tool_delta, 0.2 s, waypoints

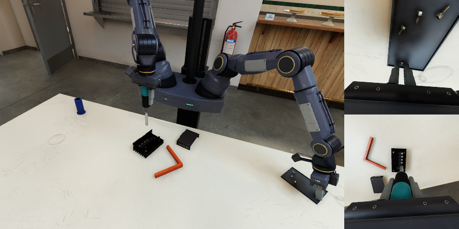R -82 409 679, -1 100 -2, -87 0 49, 33. L 616 643 419, 23 94 -26, 75 0 66, 10. Base. Camera 1420, 3 57 82, 100 -6 0

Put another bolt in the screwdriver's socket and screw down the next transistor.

R500501499500500500467 L499499498500500500490 B500501500
